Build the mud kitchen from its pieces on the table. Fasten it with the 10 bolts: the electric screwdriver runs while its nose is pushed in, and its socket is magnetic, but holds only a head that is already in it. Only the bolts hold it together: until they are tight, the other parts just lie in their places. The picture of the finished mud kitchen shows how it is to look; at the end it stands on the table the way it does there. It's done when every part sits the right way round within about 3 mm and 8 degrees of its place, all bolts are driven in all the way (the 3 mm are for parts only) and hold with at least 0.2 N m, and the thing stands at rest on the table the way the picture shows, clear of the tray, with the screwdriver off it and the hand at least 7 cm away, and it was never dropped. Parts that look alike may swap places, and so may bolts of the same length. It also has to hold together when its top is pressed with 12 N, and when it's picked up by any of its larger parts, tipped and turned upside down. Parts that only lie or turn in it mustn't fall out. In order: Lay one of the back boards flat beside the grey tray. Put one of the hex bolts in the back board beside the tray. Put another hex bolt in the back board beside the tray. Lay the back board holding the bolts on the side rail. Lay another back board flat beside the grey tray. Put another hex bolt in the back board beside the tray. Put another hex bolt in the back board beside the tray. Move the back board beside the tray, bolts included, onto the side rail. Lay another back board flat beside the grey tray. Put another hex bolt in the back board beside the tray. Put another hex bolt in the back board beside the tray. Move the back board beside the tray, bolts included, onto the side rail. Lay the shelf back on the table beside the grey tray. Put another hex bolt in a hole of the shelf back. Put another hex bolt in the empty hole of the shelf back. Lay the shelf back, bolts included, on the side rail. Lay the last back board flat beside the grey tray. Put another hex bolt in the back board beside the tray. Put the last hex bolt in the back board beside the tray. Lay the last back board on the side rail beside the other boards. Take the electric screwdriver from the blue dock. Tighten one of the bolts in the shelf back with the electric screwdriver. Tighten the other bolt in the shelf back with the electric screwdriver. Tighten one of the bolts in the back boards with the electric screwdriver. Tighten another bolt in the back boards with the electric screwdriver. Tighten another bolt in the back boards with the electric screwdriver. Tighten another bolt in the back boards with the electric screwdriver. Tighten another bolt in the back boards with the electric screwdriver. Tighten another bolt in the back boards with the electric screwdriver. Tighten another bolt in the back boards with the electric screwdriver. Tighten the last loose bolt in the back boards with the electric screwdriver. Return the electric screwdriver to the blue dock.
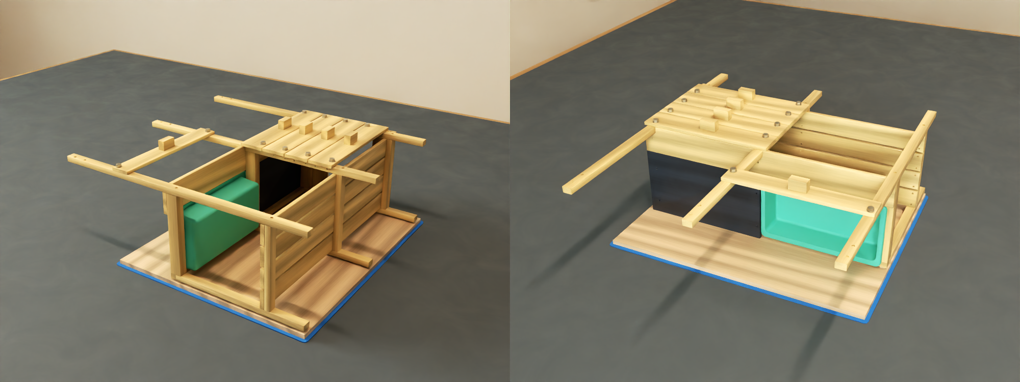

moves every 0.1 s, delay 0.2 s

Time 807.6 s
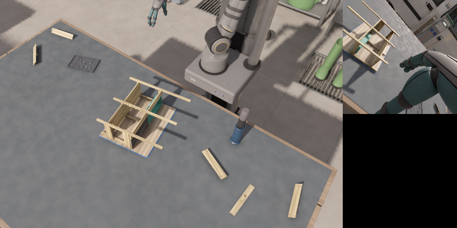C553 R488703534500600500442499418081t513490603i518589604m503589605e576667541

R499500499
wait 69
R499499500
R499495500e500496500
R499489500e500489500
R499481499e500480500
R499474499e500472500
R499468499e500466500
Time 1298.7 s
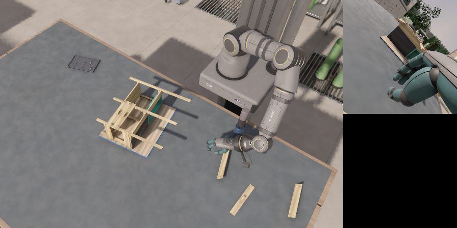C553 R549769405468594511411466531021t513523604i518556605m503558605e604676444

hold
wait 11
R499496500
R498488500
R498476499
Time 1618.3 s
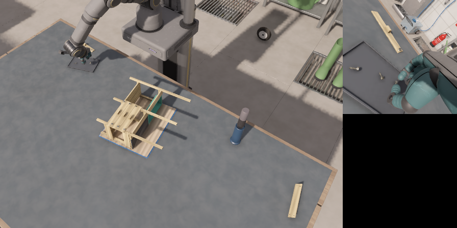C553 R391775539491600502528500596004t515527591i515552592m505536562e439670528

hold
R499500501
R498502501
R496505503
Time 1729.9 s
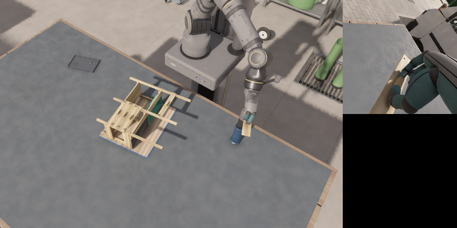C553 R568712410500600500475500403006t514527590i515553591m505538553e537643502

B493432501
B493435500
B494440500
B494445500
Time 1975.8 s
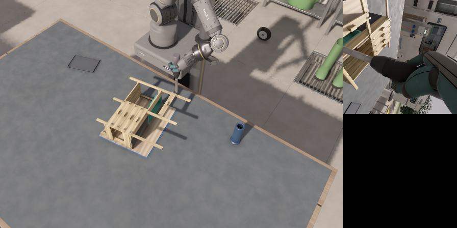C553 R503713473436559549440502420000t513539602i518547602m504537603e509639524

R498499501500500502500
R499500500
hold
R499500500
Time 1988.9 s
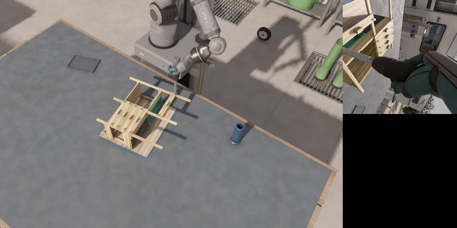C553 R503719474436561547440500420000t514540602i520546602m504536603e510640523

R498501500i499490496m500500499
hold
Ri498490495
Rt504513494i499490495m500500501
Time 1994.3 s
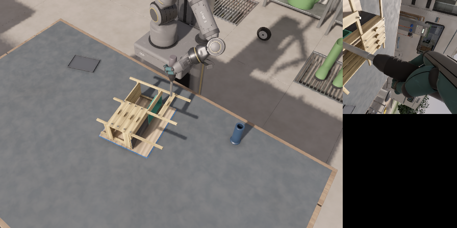C553 R498711465435557550440501420000t513540602i516547603m503536603e509641520

R475500462502499499500e504513480
R477502466
R482503473
R488504482m501500500
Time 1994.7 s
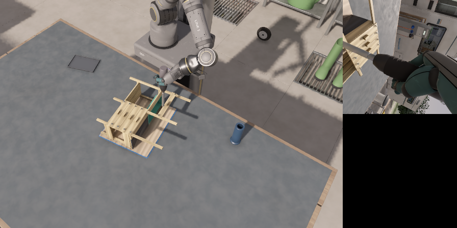C553 R490711451435556551440503420000t513540602i516546603m503536603e509645513

R493504491
Rt501513494
Rm500501500
Rm499501501
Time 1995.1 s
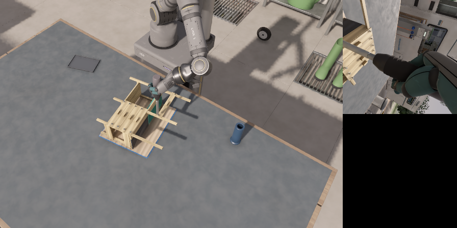C553 R485713443435556551440504420000t513540602i516547603m504536603e510648508

hold
hold
Rm500499500
hold
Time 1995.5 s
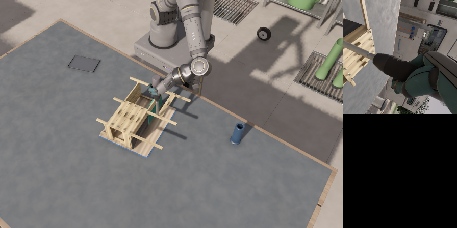C553 R485713443435556551441504420000t513540602i516547603m504536603e510648508

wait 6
Ri501489495
hold
hold
hold
hold
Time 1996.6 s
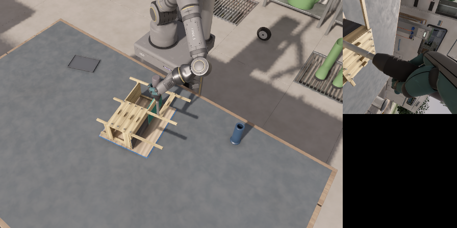C553 R485713443435556551441504420000t513540602i517546603m504536604e510648508

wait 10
R499500501
R499502502m500499499
R498503504
R498504504
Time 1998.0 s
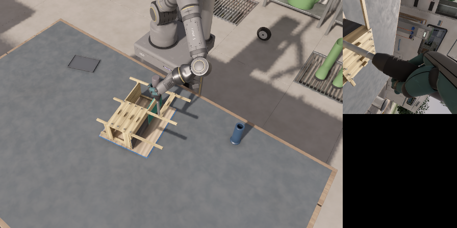C553 R485713443435556551441504420000t513540602i518546602m504536604e510648508

R498503503t501512495
R499503501
R500502501
R500502501t501513494
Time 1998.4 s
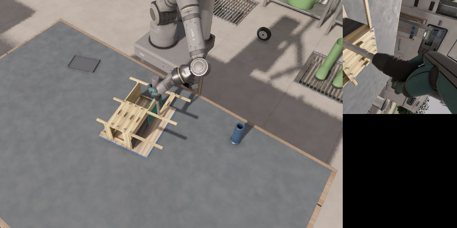C553 R484715444435556551441504420000t513540602i518546602m503536603e510648508

R499502500
R499503500
R499503500
R500503501
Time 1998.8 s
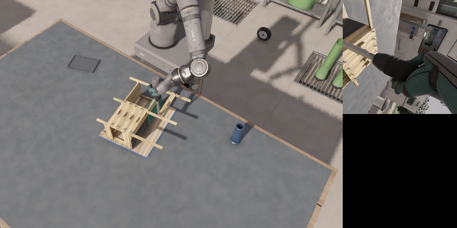C553 R484716444435556551441504420000t513540602i518546602m503536603e511648508

R499503501
R499503501501500500500
Rt502513494m501498499
R499503500
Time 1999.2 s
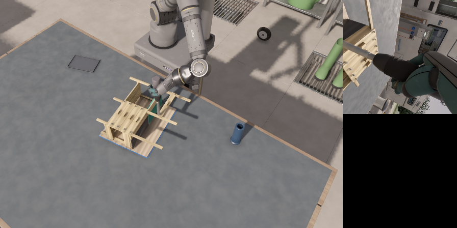C553 R485716444435557551441503420000t512540602i518546602m503536603e511648508

R499504500m500499500
R499504500m500500501
R499504500
Rm500499499
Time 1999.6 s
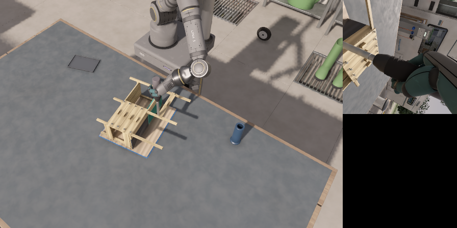C553 R485717444435556551440504420000t513540603i518546602m504536603e511649507

hold
hold
hold
hold
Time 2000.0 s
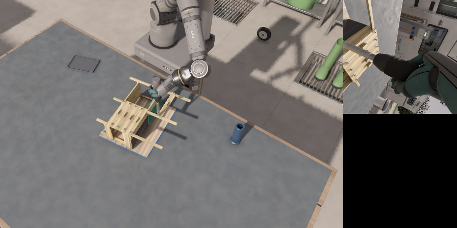C553 R485717444435556551440504420000t513540602i518546602m504536603e511649507

R499502500500500499500t504522487i499484491m501495497
R499502501499500498500t504524486i499482491m501494497
R498502501498500497500t505525485i499482490m501494496
R498502501498500497500i500483491m501494496
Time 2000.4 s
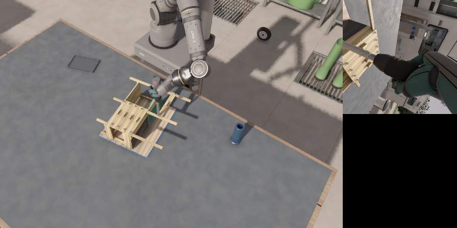C553 R485717444435557551441504420000t512541602i517545602m503536603e511649507

R498502500498500497500
R499503500498500496500i499483490m500496498
R500503500497500496500i499482490
R500503500497500496500m500497499
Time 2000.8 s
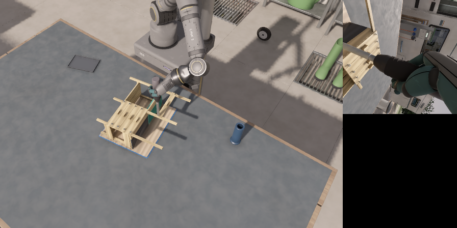C553 R484718444437560549441504420000t513541602i518545602m504535602e510648508

R500503500497500496500m499499500
R500503500497500496500i499482490
R500503500
R500503499m500497498
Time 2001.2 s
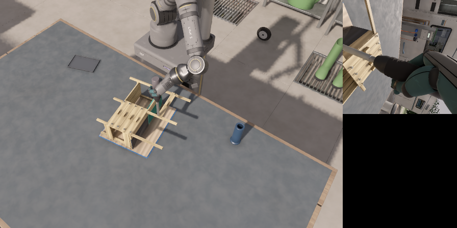C553 R485718444440565548441504420000t513540602i517545602m504535603e509647509

hold
hold
Rm500499500
R500503498
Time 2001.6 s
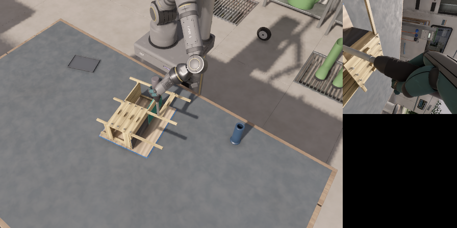C553 R484719445441566547441504420000t513540602i517545602m504534602e508646510

hold
hold
hold
R501502499
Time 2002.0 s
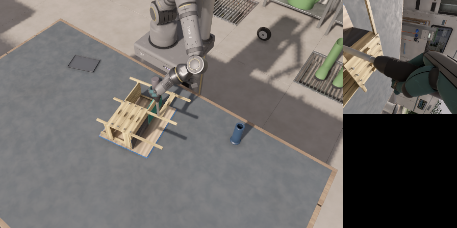C553 R484719444441566547441504420000t513540602i518545602m504534603e509646510

hold
R501501499
hold
R500502498
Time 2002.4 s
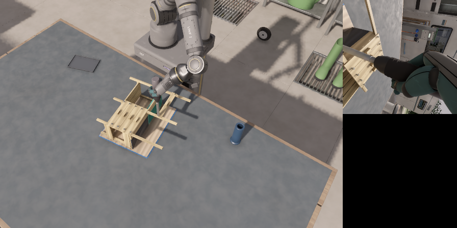C553 R485719444441566547441504420000t513540602i518545602m504534603e509646510

hold
hold
R500502499
hold
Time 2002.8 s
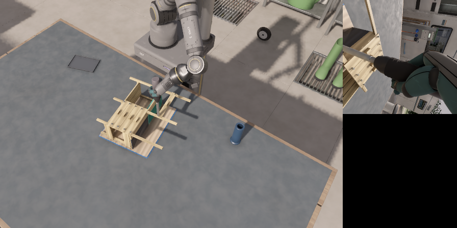C553 R485719444441565547441504420000t513540602i518545602m504534603e509647509

hold
hold
hold
R500502499498500498500
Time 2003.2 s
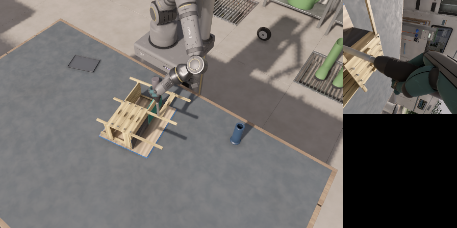C553 R485719444441565547441504420000t513540602i518545602m504534603e509647510

hold
Rm499500500
hold
hold
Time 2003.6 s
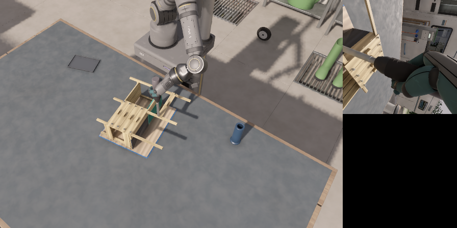C553 R485719444441566546441504419000t513540602i518545602m504534603e508646510

R500502499499500498500i499482490m500499500
hold
Rt506525485
R500501499498500499500
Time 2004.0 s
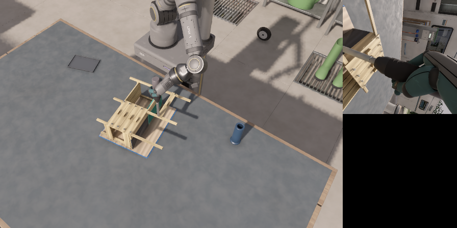C553 R485719444442567546441505420000t512541602i517545602m504533602e508646510

R500502499
R500502499498500498500
hold
R499502499
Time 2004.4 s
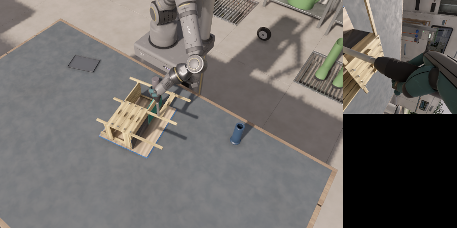C553 R485719444442567546441504419000t512541602i517545602m504533602e508646510

R500502500
R500502500499501498500
R500502499499501497500
R500502498
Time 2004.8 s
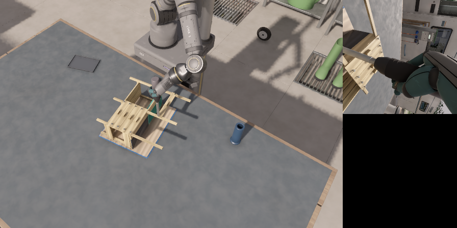C553 R484719444442568545442504419000t512541602i517545602m504533602e508646510

hold
R501502499t507526484
hold
hold
